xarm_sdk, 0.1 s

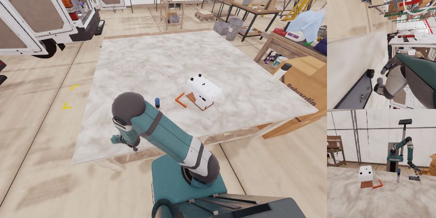R 379 425 43, 68 11 -72, -11 99 4, 6, tips 17 32 106, 18 62 108, 7 44 74. Base. Camera 13 161 801, 59 -10 -80, -17 -99 0
arm.set_servo_cartesian([379.2, 425.0, 42.7, 176.7, 43.6, -175.7])
arm.set_gripper_position(50)
arm.move_thumb(17.4, 32.2, 106.3)
arm.move_index(17.8, 61.9, 108.0)
arm.move_middle(6.6, 43.8, 74.1)
base.move(0.0, 0.0, 0.0)

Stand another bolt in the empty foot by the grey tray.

arm.set_servo_cartesian([379.8, 423.8, 43.4, 176.1, 36.1, -181.1])
arm.set_gripper_position(47)
arm.move_thumb(17.3, 32.5, 106.4)
arm.move_index(17.7, 62.2, 107.8)
arm.move_middle(6.6, 43.9, 74.3)
